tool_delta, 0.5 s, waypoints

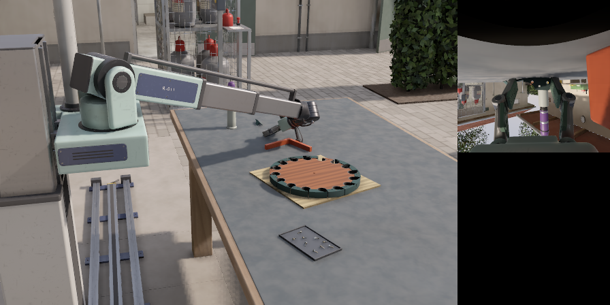R 176 711 2052, -62 55 56, -66 0 -75, 56. Base. Camera 728, 0 37 93, 100 1 0

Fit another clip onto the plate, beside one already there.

R487502486500504500495 B500500500
